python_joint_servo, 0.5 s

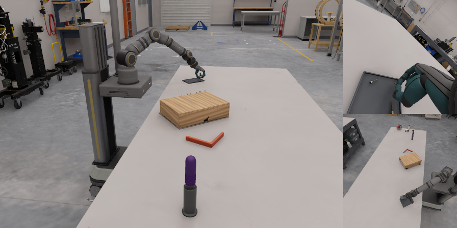R joints -59 57 -22 74 -11 22 56, 513 393 21, -1 9 -100, 99 11 0, 0, tips 15 34 90, 16 44 91, 6 38 54. Torso joints 486. Base. Camera 664 -1666 607, -17 90 -40, 98 18 -1
arm.servo_j([-1.029, 0.986, -0.379, 1.287, -0.198, 0.381, 0.986])
arm.gripper.move(0.000)
arm.move_thumb(0.015, 0.034, 0.090)
arm.move_index(0.016, 0.044, 0.091)
arm.move_middle(0.006, 0.038, 0.054)
torso.move(0.486)
base.move(0.000, 0.000, 0.000)

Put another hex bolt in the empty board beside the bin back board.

arm.servo_j([-1.020, 0.903, -0.365, 1.290, -0.199, 0.452, 0.945])
arm.move_thumb(0.015, 0.036, 0.089)
arm.move_index(0.017, 0.042, 0.090)
arm.move_middle(0.006, 0.037, 0.056)
